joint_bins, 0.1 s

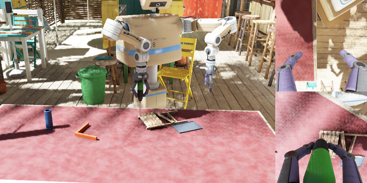R joints 109 29 -123 130 -63 -2 103, 289 -233 157, 0 -3 -100, 12 99 -3, 28, tips 0 -23 146, 0 22 146. L joints 100 33 -112 115 -71 0 144, 345 235 151, 0 0 -100, -89 45 0, 100, tips 0 58 146, 0 -58 147. Torso joints 536. Base. Camera 1710 -998 828, -82 43 -37, 46 89 0

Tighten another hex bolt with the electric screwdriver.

128 128 128 128 128 128 128 28 128 128 128 128 128 128 128 128 128 128 128 128 128 202 128 128 128 128 128 128 128 128 128 128
